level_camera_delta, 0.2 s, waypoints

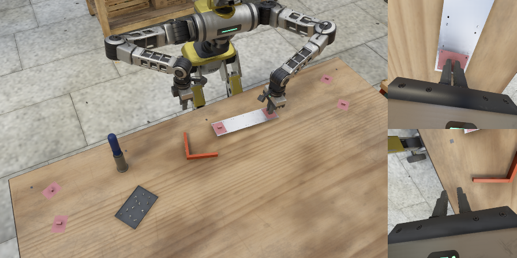R -40 994 876, 0 100 0, 36 0 -93, 22. L 356 1086 923, 0 100 0, -36 0 93, 7. Base. Camera 1876, 0 80 60, 100 0 0

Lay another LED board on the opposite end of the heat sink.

L500504500500500500493 B500500500
